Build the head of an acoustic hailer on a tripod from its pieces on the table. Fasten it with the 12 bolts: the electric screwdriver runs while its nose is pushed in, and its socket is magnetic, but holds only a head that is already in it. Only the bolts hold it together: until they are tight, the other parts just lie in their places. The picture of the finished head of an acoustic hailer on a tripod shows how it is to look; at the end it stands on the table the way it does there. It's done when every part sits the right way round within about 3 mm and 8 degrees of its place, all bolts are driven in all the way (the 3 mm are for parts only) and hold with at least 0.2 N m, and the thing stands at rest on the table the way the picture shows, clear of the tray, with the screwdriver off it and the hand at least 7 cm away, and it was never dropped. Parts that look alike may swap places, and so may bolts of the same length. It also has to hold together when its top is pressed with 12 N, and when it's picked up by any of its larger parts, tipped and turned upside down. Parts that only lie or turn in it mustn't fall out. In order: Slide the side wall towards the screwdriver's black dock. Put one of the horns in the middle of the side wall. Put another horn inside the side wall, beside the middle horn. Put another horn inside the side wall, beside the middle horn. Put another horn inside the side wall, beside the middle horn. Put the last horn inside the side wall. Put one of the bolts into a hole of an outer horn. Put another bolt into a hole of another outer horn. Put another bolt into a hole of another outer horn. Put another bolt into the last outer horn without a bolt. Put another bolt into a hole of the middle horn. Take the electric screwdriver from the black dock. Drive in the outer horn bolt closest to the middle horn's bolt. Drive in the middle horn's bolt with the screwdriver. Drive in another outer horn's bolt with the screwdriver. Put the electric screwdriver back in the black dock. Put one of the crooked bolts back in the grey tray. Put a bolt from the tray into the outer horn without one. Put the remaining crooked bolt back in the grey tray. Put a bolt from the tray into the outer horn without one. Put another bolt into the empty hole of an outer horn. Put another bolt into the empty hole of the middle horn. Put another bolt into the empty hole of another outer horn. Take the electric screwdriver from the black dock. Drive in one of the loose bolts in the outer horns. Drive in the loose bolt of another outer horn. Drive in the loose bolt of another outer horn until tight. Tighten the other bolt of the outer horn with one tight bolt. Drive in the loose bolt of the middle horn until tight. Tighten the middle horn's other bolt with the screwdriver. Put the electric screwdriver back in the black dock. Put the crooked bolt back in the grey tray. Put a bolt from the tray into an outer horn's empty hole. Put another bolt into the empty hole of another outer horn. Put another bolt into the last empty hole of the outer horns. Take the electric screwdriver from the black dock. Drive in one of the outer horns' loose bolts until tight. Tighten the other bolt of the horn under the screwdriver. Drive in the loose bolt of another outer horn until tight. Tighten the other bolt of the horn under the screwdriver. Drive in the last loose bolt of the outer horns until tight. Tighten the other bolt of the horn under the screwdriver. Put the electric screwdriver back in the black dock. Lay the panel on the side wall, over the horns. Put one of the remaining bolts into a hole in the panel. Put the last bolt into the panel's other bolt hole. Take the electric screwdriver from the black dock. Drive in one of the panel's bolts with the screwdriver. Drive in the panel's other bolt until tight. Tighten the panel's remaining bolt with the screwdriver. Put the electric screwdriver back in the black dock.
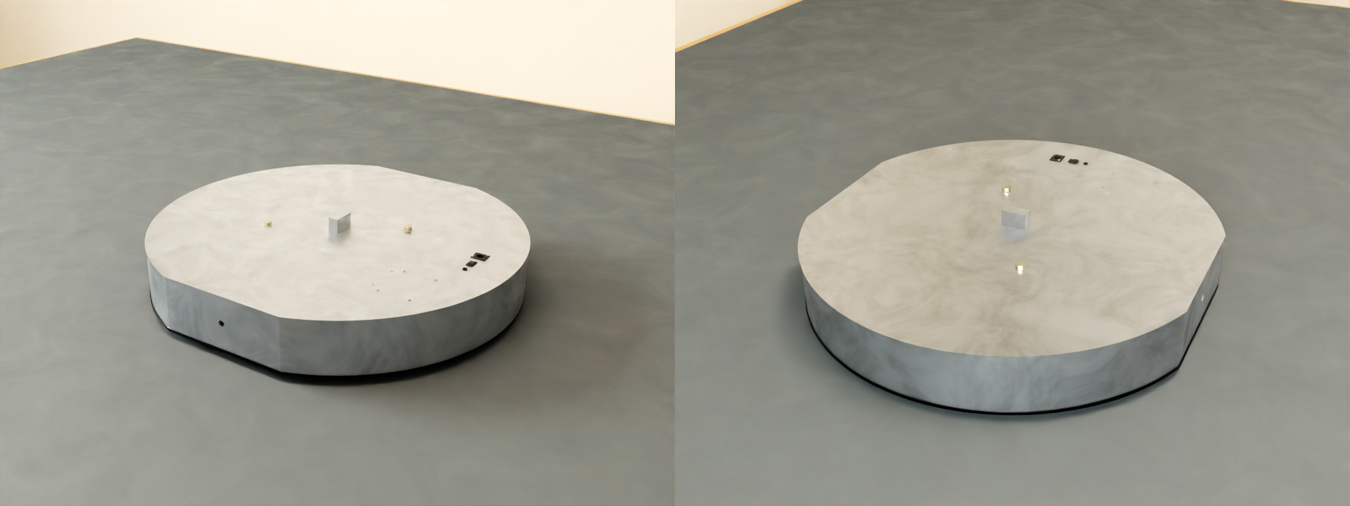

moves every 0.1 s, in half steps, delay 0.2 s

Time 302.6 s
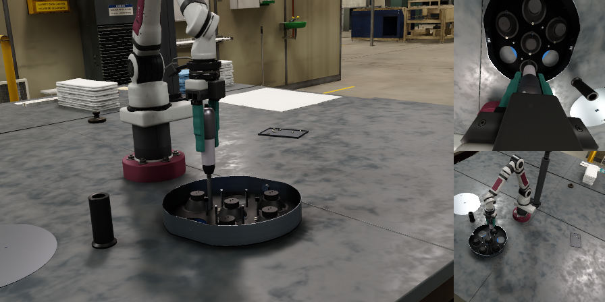C516 R485571516498600497437496422035

hold
hold
hold
hold
hold
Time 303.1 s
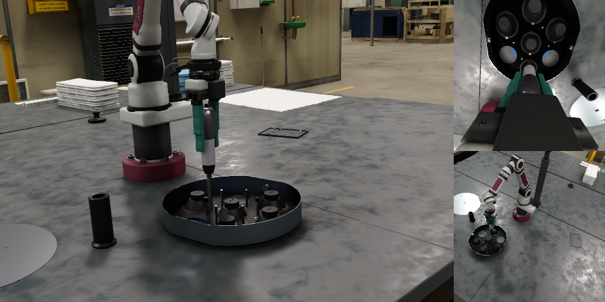C516 R485571516498600497437496422035

hold
hold
hold
R500502500
R500500500
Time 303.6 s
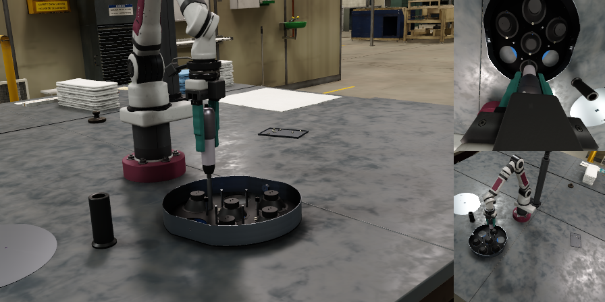C516 R485571516498600497437496422035

R500498500
R500498500
hold
hold
hold
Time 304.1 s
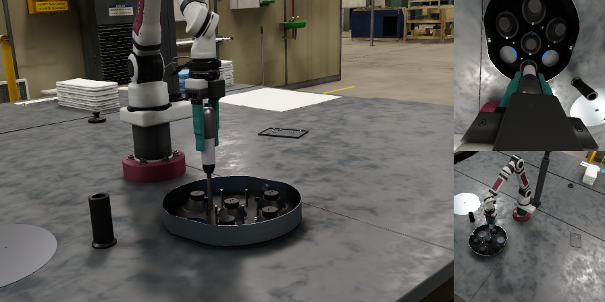C516 R485571516498600497437497422035

hold
hold
hold
hold
hold
hold
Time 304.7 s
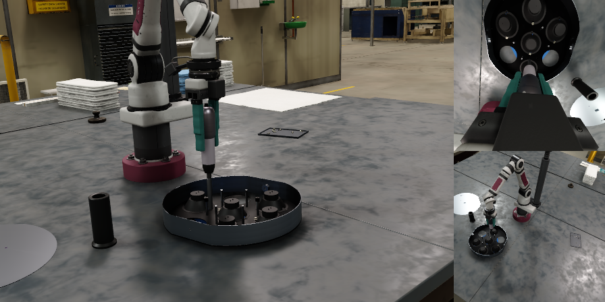C516 R485571516498600497437497422035

hold
hold
hold
hold
hold
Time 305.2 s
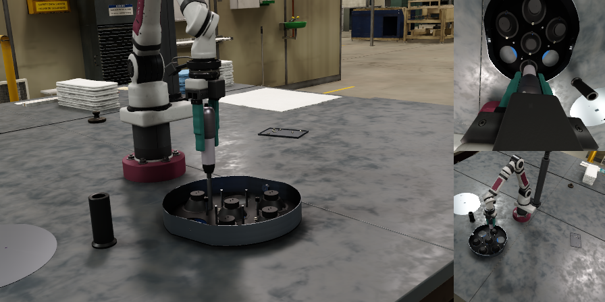C516 R485571516498600497437497422035

hold
hold
hold
hold
hold
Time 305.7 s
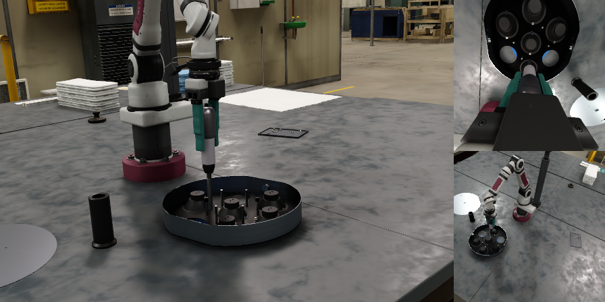C516 R485571516498600497437497422035

hold
hold
hold
hold
hold
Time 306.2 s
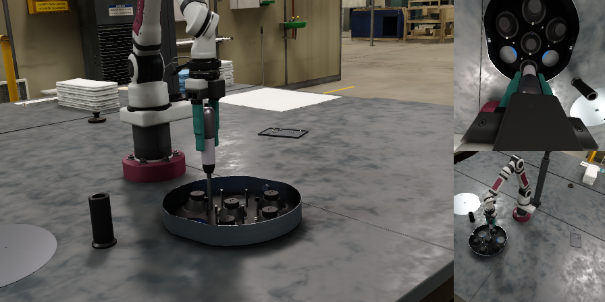C516 R485571516498600497437497422035

hold
hold
hold
hold
R502494498
R506482494
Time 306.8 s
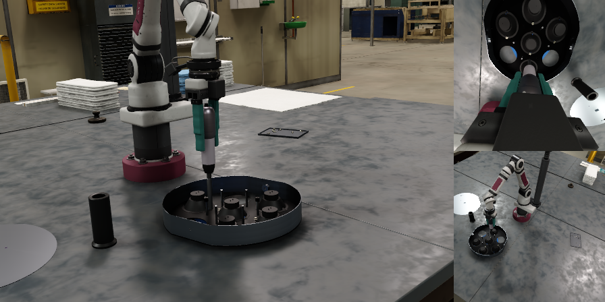C516 R485571516498600497437497422035

R513470489
R521468483500500498500
R523474479
R521482479500500498500
R517490483500500498500
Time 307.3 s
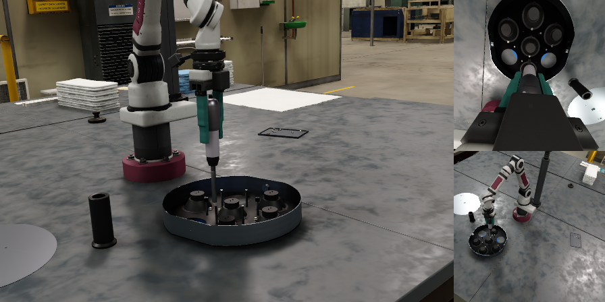C516 R488565513498600498437497422035

R510494491
hold
hold
hold
hold
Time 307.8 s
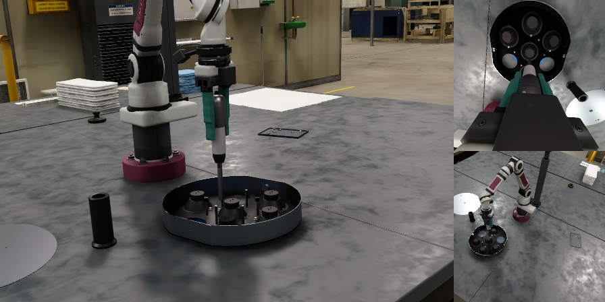C516 R490564511499600498437498422035

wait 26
R498506502
R494524506
R493534510
R492524508
R496508504
hold
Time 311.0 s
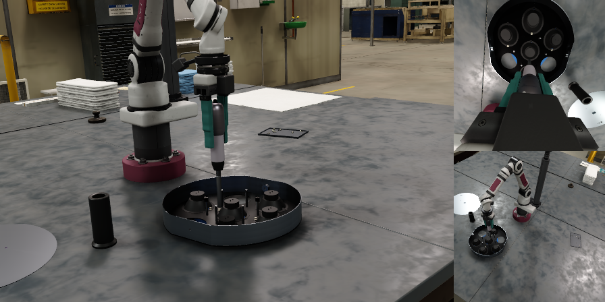C516 R489569513499600498437498422035

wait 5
R500500500
R500502500
R500502500
hold
hold
hold
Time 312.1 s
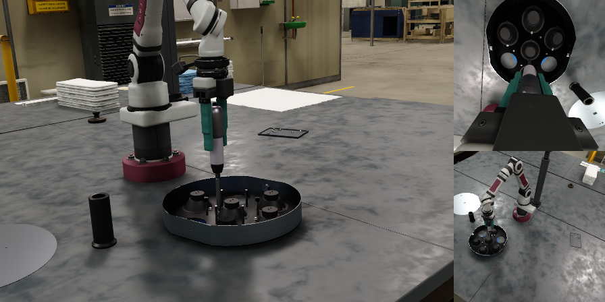C516 R489570513499600498437498422035

hold
hold
hold
R500502500
R500506500
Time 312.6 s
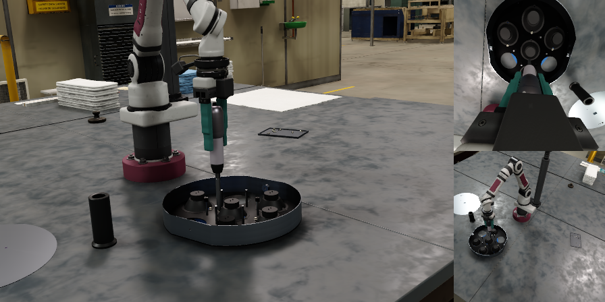C516 R489570513499600498437498422035

R500508500
hold
hold
hold
hold
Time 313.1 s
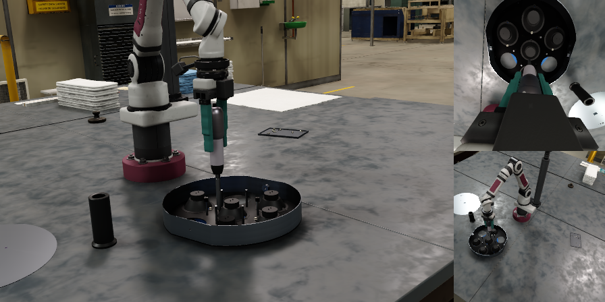C516 R489570513499600498437498422035

hold
hold
R500502500
R500500500
hold
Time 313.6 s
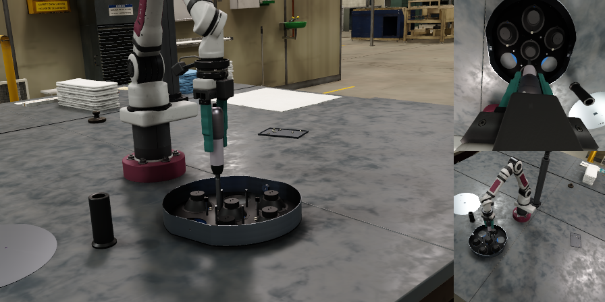C516 R489571513499600498437498422035

hold
hold
hold
hold
hold
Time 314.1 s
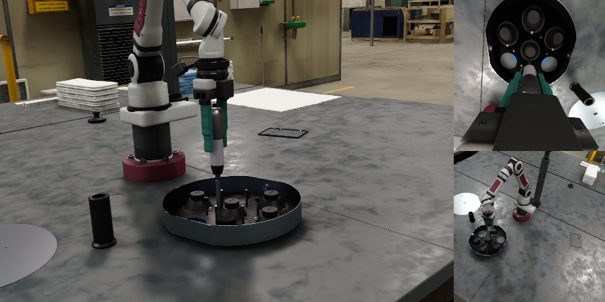C516 R489571513499600498437498422035

hold
hold
hold
hold
hold
hold
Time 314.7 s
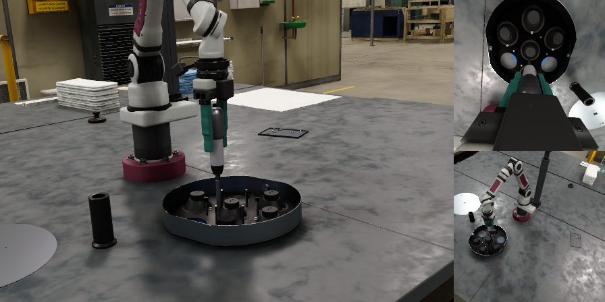C516 R489571513499600498437498422035

hold
hold
hold
hold
hold
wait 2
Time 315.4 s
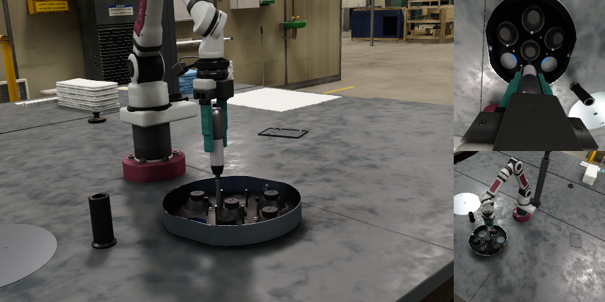C516 R489571513499600498437498422035

hold
hold
hold
hold
hold
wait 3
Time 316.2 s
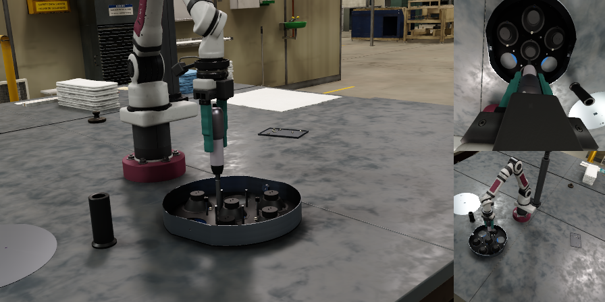C516 R489571513499600498437498422035

hold
hold
R500502500
R500506500
R500510500
hold
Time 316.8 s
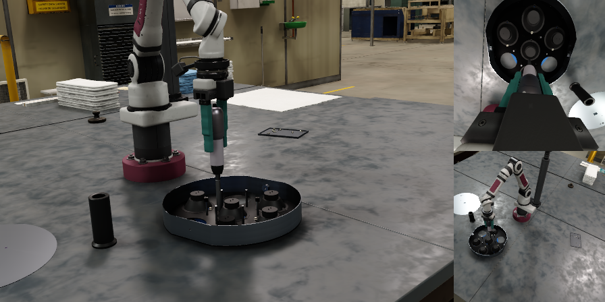C516 R489571513499600498437498422035

hold
hold
hold
hold
hold
